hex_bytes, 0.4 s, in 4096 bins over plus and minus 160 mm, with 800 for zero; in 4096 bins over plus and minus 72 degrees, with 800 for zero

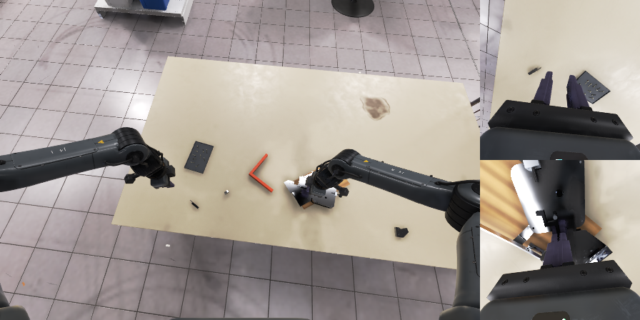R 308 856 194, 0 100 -1, -29 0 -96, 3. L -272 745 204, 0 100 0, -17 0 98, 30. Base. Head 0 69. Camera 894, 0 93 36, 100 0 0

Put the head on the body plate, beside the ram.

8088007F3800800800D7B800800800800800800AE1800800800800800
